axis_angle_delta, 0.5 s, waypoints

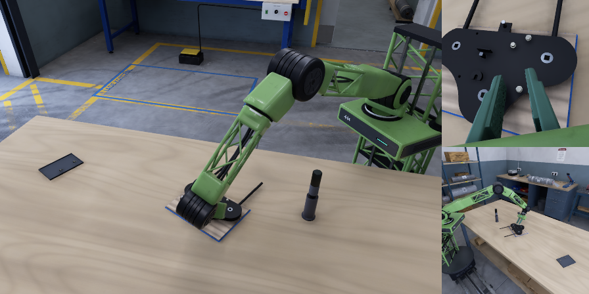R 916 130 51, -46 -55 -69, -77 64 0, 27. Base. Camera 1259 914 923, -34 -73 -59, -91 42 0

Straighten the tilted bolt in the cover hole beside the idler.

position: 0.5 0.7 2.1; rotation: 0.77 -0.63 0.00 35.7
base: 0.0 0.0 0.0
